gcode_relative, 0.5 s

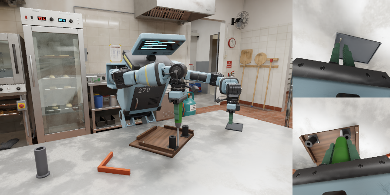R 658 -151 174, 1 1 -100, 55 -84 0, 33. L 587 315 48, -1 0 -100, -53 85 0, 11. Base. Camera 1323 -665 421, -87 45 -19, 46 89 -1

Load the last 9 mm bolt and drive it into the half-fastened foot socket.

T1 G91 G1 X0.2 Y0.5 Z-0.2 A0.0 B0.0 C0.0 S23.6
